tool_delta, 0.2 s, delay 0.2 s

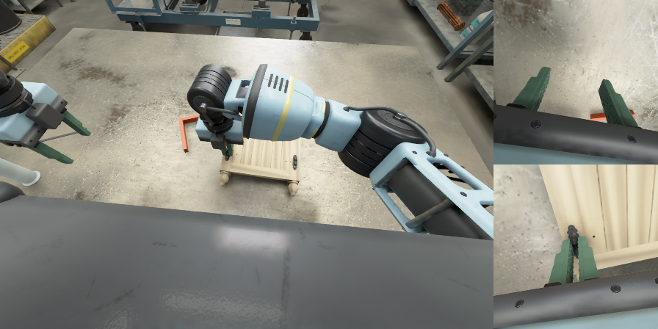R -56 439 272, 5 100 0, 99 -5 -15, 9. L -392 335 224, -1 100 0, 10 0 100, 66. Base. Head 5 63. Camera 1248, 0 89 46, 100 0 0

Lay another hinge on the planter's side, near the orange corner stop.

R500500504500500500497 L500500500
